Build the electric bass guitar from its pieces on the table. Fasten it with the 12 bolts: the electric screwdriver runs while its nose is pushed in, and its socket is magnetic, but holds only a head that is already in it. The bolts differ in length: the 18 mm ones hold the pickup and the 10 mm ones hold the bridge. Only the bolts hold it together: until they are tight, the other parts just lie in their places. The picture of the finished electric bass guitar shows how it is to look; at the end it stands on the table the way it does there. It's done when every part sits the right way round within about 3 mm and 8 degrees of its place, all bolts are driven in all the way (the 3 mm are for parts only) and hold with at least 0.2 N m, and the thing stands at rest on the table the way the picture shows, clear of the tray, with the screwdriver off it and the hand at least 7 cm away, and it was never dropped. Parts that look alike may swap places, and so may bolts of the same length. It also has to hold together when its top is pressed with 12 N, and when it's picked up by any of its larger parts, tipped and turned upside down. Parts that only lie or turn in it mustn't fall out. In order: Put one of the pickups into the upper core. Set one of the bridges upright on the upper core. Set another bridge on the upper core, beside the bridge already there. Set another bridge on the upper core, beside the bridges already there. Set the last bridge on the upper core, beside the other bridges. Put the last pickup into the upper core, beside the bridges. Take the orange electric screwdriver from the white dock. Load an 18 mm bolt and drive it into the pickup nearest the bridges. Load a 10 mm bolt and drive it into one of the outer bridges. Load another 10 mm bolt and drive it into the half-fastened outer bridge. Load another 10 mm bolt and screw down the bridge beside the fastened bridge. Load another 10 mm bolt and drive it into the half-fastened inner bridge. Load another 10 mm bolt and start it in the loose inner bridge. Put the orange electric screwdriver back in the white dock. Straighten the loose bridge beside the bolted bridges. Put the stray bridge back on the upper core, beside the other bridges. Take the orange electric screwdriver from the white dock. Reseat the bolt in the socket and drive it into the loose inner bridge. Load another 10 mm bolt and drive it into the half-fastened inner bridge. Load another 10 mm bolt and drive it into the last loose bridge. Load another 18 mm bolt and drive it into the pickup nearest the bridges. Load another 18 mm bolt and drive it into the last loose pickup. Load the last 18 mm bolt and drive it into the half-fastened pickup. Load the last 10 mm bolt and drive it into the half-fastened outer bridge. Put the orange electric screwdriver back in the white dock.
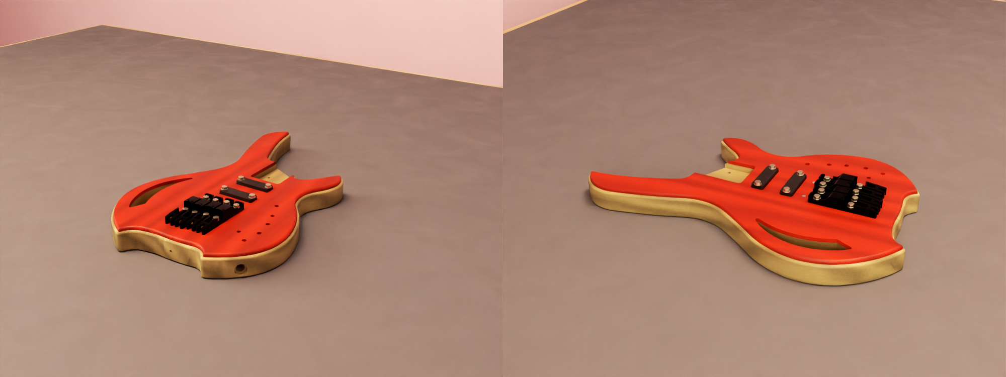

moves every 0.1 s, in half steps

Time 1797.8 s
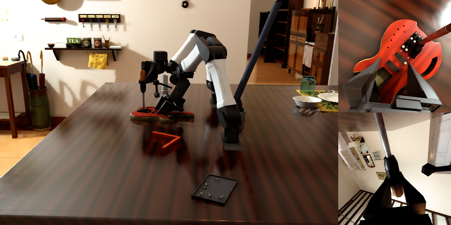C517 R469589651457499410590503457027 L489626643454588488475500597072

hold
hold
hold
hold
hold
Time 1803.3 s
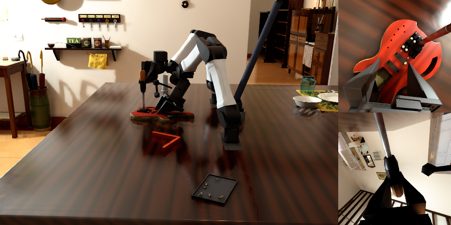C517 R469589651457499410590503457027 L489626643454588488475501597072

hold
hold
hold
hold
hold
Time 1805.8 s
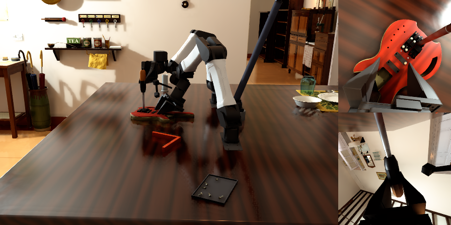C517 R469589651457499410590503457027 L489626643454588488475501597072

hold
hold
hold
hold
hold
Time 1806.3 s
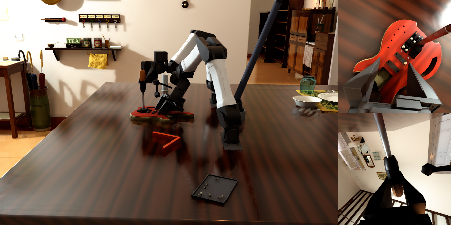C517 R469589651457499410590503457027 L489626643454588488475501597072

hold
hold
hold
hold
hold
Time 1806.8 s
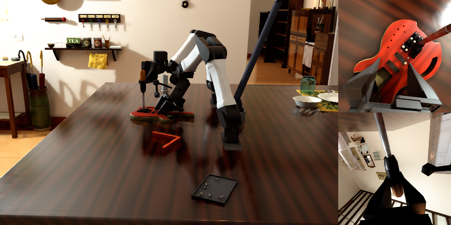C517 R469589651457499410590503457027 L489626643454588488475501597072

hold
hold
hold
hold
hold
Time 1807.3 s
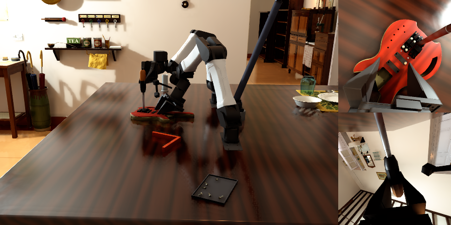C517 R469589651457499410590503457027 L489626643454588488475501597072

hold
hold
hold
R511462491500488532500
R507462493498490528500
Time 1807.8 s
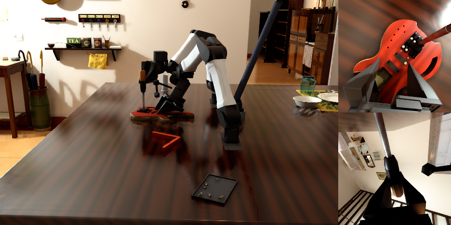C517 R469589651457499410590503457027 L489626643454588488475501597072

R503464495497490525500
R501464496495492521500
R498464496495494518500
R497464498493496517500
R494464498493496514500
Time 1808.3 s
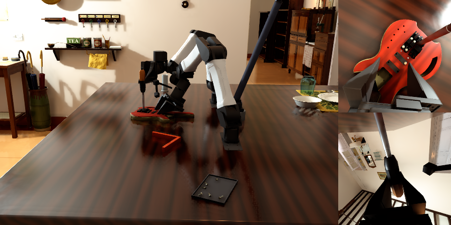C517 R469589652456499410590501456027 L489626643454588488475501597072

R492464502491498513500
R490462500492498512500
R490462500492500512500
R491462499492498512500
R491462499490498510500
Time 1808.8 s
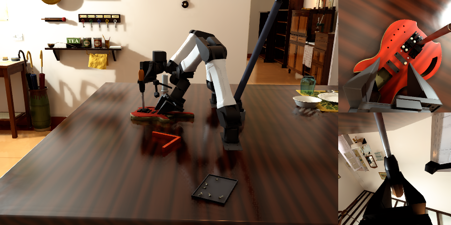C517 R467589653455499411589497455027 L489626643454588488475501597072

R492462497490496510500
R492462497490496510500
R495462497490496510500
R494462498490496510500
R492462497490496510500
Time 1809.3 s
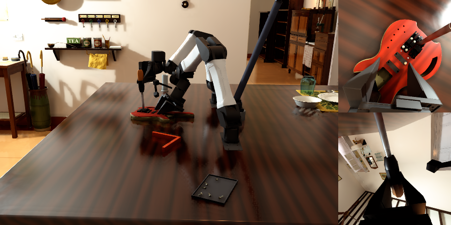C517 R466589653455499411589494455027 L489626643454588488475501597072

R492464497490498508500
R491464499
R488464499490498508500
R488464499490498508500
R488466499490500508500
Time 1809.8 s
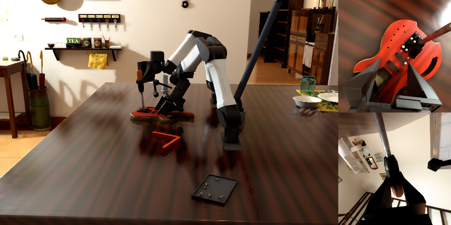C517 R465589653456499410590492457027 L489626643454588488475501597072

R488466499490500508500
R487466501490502508500
R487464501490502508500
hold
R488464499
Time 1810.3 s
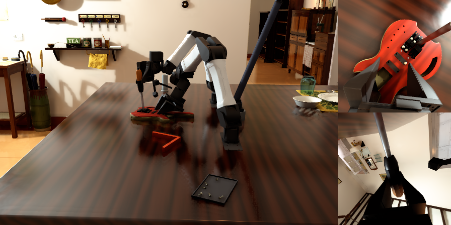C517 R465589654457499410590490458027 L489626643454588488475501597072

hold
hold
hold
hold
hold
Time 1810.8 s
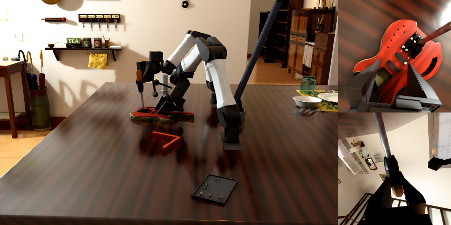C517 R465589654458498409590490458027 L489626643454588488475501597072

hold
hold
hold
hold
hold
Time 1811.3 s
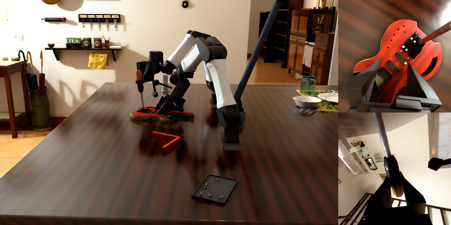C517 R465589653458498409590490458027 L489626643454588488475501597072

hold
hold
hold
hold
hold
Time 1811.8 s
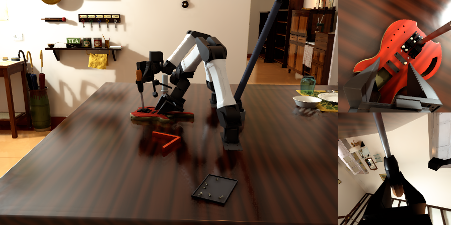C517 R465589653458498409590490458027 L489626643454588488475501597072

hold
R490466500492504509500
hold
hold
hold
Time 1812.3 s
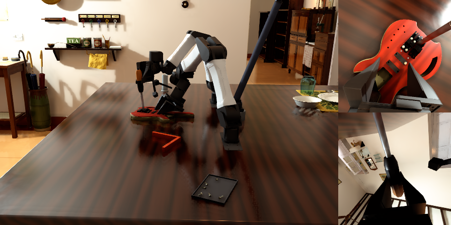C517 R465589653457498410590490458027 L489626643454588488475501597072

hold
hold
R489466502
hold
hold
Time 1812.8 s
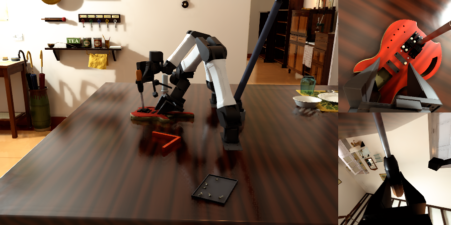C517 R465589653457498410590490458027 L489626643454588488475501597072

hold
hold
hold
hold
hold
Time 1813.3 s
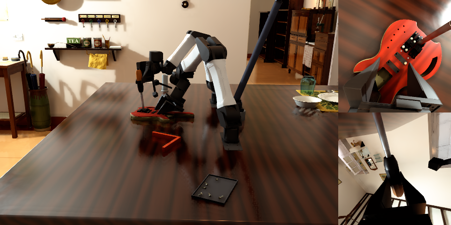C517 R465589653457498410590490458027 L489626643454588488475501597072

hold
hold
hold
hold
hold
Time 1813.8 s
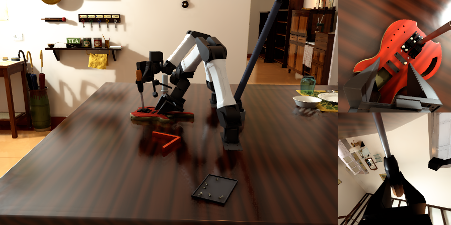C517 R465589653457498410590490458027 L489626643454588488475501597072

hold
hold
hold
hold
hold
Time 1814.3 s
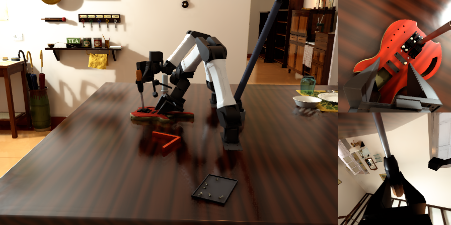C517 R465589653457498409590490458028 L489626643454588488475501597072

hold
hold
hold
hold
hold
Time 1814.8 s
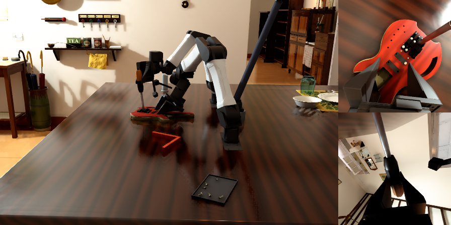C517 R465589653458498409590490458028 L489626643454588488475501597072

hold
hold
hold
hold
hold
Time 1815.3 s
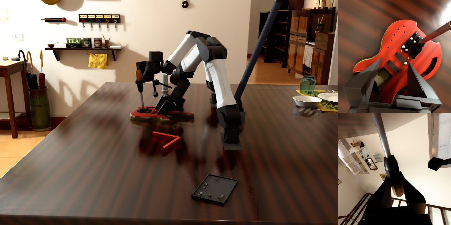C517 R465589653458498409590490458028 L489626643454588488475501597072

hold
hold
hold
hold
hold
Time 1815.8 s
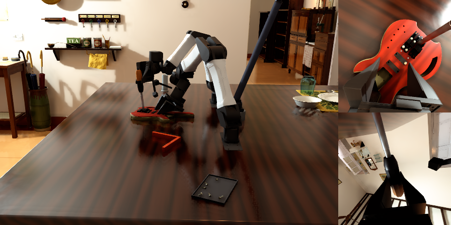C517 R465589653458498409590490458028 L489626643454588488475501597072

hold
hold
hold
hold
hold
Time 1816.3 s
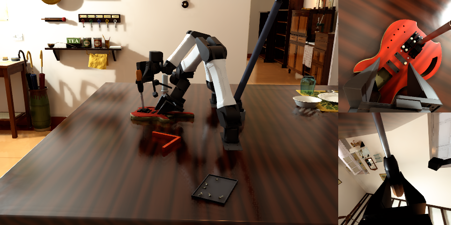C517 R465589653458498409590489458028 L489626643454588488475501597072

hold
hold
hold
hold
hold
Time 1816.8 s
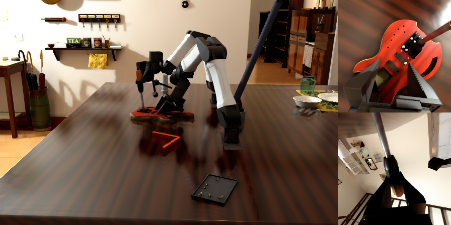C517 R465589653458498409590489458028 L489626643454588488475501597072

hold
hold
hold
hold
hold
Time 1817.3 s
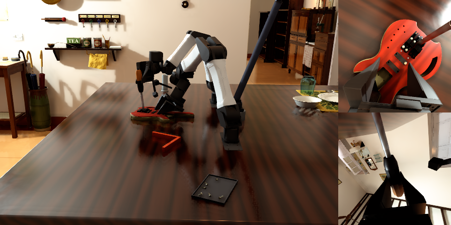C517 R465589653458498409590489458028 L489626643454588488475501597072

hold
hold
hold
hold
hold
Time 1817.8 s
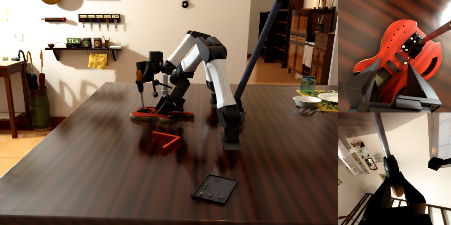C517 R465589653458498409590489458028 L489626643454588488475501597072

hold
hold
hold
hold
hold
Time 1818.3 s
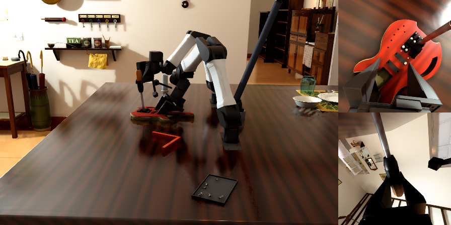C517 R465589653458498409590489458028 L489626643454588488475501597072

hold
hold
hold
hold
hold
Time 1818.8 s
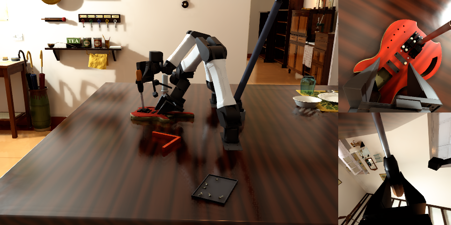C517 R465589653458498409590489458028 L489626643454588488475501597072

hold
hold
hold
hold
hold
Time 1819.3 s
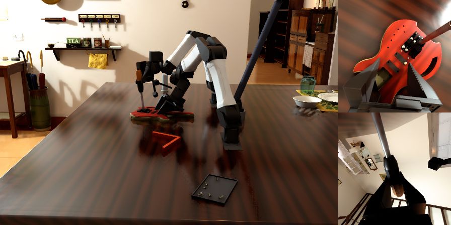C517 R465589653458498409590489458028 L489626643454588488475501597072

hold
hold
hold
hold
hold
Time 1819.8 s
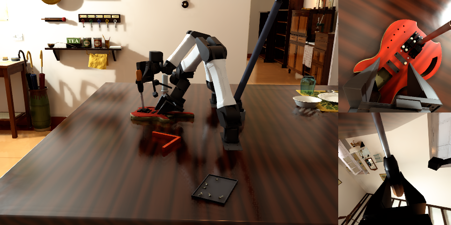C517 R465589653458498409590489458028 L489626643454588488475501597072

hold
hold
hold
hold
hold
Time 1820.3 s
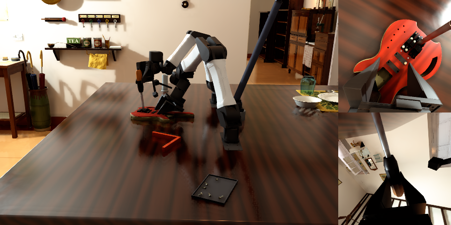C517 R465589653458498409590489458028 L489626643454588488475501597072

hold
hold
hold
hold
hold
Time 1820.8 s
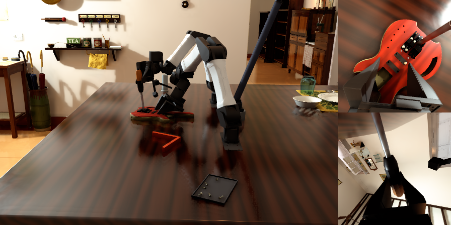C517 R465589653458498409590489458028 L489626643454588488475501597072

hold
hold
hold
hold
hold
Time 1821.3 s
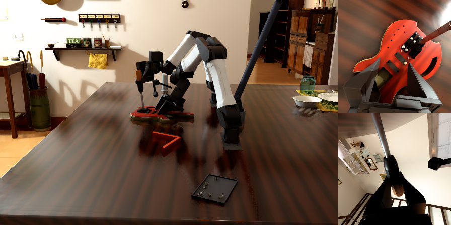C517 R465589653458498409590489458028 L489626643454588488475501597072

hold
hold
hold
hold
hold
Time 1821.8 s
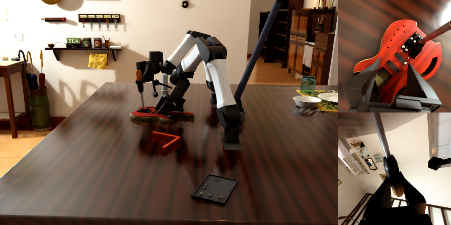C517 R465589653458498409590489458028 L489626643454588488475501597072

hold
hold
hold
hold
hold
